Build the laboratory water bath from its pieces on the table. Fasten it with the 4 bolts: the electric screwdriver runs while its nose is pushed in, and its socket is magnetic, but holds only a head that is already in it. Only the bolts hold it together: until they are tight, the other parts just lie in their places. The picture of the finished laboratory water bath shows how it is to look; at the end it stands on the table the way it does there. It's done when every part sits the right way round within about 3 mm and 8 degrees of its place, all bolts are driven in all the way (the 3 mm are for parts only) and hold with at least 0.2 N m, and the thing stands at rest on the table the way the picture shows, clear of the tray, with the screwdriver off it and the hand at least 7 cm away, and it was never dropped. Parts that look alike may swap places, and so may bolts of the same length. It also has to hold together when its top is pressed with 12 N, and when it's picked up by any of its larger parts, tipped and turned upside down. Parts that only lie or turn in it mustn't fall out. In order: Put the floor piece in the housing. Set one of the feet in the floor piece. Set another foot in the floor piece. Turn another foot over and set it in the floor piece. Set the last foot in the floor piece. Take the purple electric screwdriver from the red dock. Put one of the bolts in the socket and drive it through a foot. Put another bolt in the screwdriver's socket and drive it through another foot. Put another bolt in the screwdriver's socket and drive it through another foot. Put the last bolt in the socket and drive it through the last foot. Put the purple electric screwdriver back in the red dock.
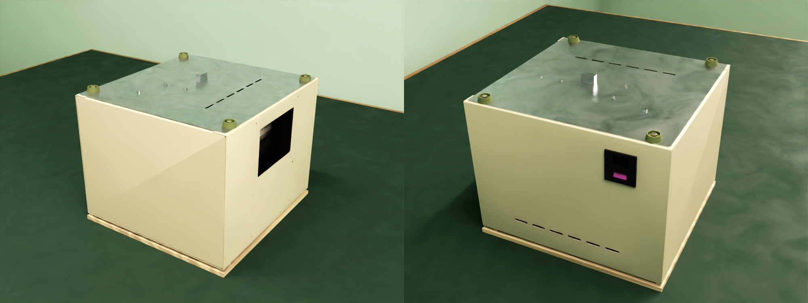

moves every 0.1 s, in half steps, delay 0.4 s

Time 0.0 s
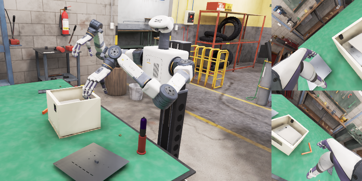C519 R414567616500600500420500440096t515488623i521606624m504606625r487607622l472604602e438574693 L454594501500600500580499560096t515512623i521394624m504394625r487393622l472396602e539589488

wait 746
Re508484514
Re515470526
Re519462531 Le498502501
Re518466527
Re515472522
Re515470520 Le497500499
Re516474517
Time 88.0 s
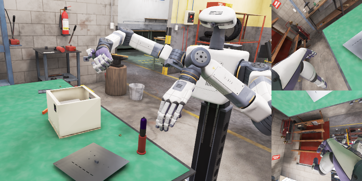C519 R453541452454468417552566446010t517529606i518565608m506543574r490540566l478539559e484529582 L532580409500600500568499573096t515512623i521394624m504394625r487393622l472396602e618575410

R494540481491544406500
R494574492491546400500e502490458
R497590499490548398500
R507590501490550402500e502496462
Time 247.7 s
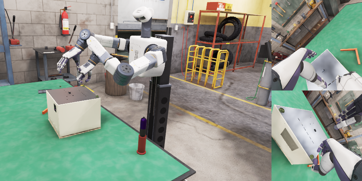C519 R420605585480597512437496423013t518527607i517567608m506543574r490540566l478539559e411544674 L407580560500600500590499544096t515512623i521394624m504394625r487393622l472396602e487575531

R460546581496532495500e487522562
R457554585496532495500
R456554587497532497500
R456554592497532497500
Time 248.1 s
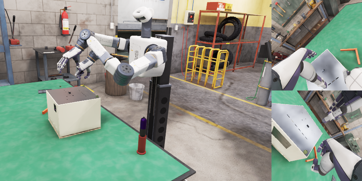C519 R416604593483598512426495433013t518527607i517567608m506543574r490540566l478539559e410543679 L407580560500600500590499544096t515512623i521394624m504394625r487393622l472396602e487575531

R455552590497532497500e498528574
R452556589497534497500
R453554584497534497500
R453556586495534498500e507530570
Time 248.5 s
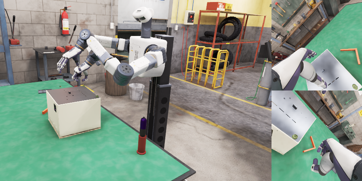C519 R406615613489599512412496453013t518527607i517567608m506543574r490540566l478539559e407550696 L407580560500600500590499544096t515512623i521394624m504394625r487393622l472396602e487575531

R457556589495532498500
R457556596495532498500
R457554594495532498500e518524570
R453552591495532498500 Le502496499
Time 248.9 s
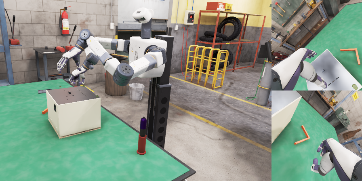C519 R397626630494599511403497475013t518527607i517567608m506543574r490540566l478539559e408556710 L407580560500600500590499544096t515512623i521394624m504394625r487393622l472396602e487576531

R452550589496532500500
R455550590494532500500
R462558591494532500500
R461558590494534500500
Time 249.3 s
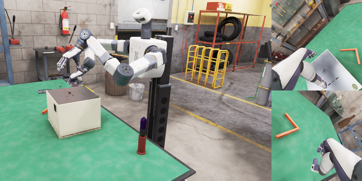C519 R390636647497600508400498494013t518527607i517567608m506543574r490540566l478539559e410561721 L407580560500600500590500544096t515512623i521394624m504394625r487393622l472396602e487576531

R462556585496532500500
R461552583496530500500
R465542573496526500500e515510526
R473530555496520500500
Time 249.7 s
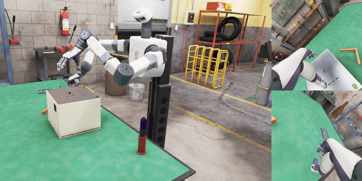C519 R380648667499600504402498520013t518527607i517567608m506543574r490540566l478539559e416566735 L407580560500600500590500544096t515512623i521394624m504394625r487393622l472396602e487575531

R484516530498512501500
hold
R499502503
hold
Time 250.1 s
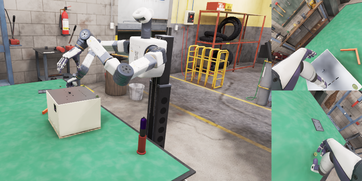C519 R374657681500600501407500537013t518527607i517567608m506543574r490540566l478539559e419568741 L407580560500600500590499544096t515512623i521394624m504394625r487393622l472396602e487576531

hold
hold
hold
hold
hold
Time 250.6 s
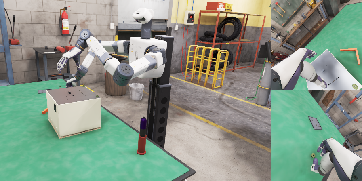C519 R373658683500600501408499539013t518527607i517567608m506543574r490540566l478539559e420569741 L407580560500600500590499544096t515512623i521394624m504394625r487393622l472396602e487576531

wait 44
R497506499
R491516499
R488522498
R491524499
R495518498
R497512499
R498506501
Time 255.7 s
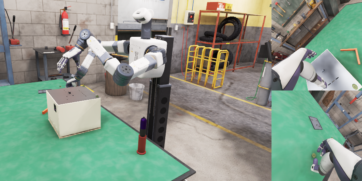C519 R372660683500600501408499539013t518527607i517567608m506543574r490540566l478539559e419570740 L407580560500600500590499544096t515512623i521394624m504394625r487393622l472396602e487576531

R499506503
R501506502
hold
hold
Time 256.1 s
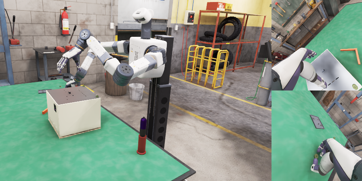C519 R371663682500600501408500539013t518527607i517567608m506543574r490540566l478539559e419571739 L407580560500600500590499544096t515512623i521394624m504394625r487393622l472396602e487576531

hold
hold
hold
hold
hold
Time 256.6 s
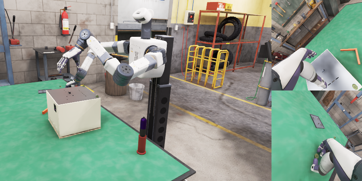C519 R371664683500600501408499539013t517527607i517567608m506543574r490540566l478539559e419571739 L407580560500600500590499544096t515512623i521394624m504394625r487393622l472396602e487576531

Ri500500501
hold
Rt500502500i500498501
Rt500505500i501495500
hold
Ri501495500
Rt500502500i500495500
Ri500498500
Rt500499499i500499499
Rt500501498i500497498m500500497r500500497l501501498
hold
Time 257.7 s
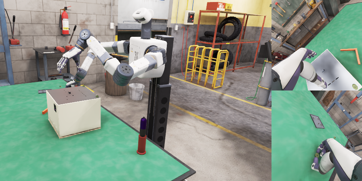C519 R371664683500600501408499539006t518531607i518562608m506543574r490540566l478539559e419571739 L407580560500600500590499544096t515512623i521394624m504394625r487393622l472396602e487576531

Rt501503499i501496499m501500497l501500497
Rm501500497r500500497l500500498
Rt500503499m500500497l500500498
Ri500496499m500500497r500500497l500500498
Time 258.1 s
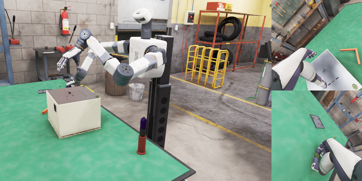C519 R371664683500600501408499539006t517531606i518560607m506543572r490540564l479539558e419571739 L407580560500600500590499544096t515512623i521394624m504394625r487393622l472396602e487576531

Rm500500497r500501497l500501498
Rm500500497l500501498
Rm500501498l500501498
Rr500501499
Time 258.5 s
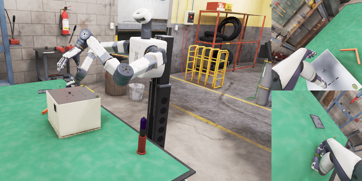C519 R371664683500600501408499539004t518533606i519560608m506543568r490540561l479540555e419571739 L407580560500600500590499544096t515512623i521394624m504394625r487393622l472396602e487576531

Rm500501499
Ri501495498r500501499
hold
hold
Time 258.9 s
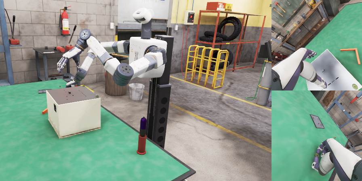C519 R371664683500600501408499539004t518533606i518560608m506545564r490542558l478541552e419571739 L407580560500600500590499544096t515512623i521394624m504394625r487393622l472396602e487576531

hold
Rt500501500
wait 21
Ri501495497
hold
hold
Rt499502499
hold
hold
hold
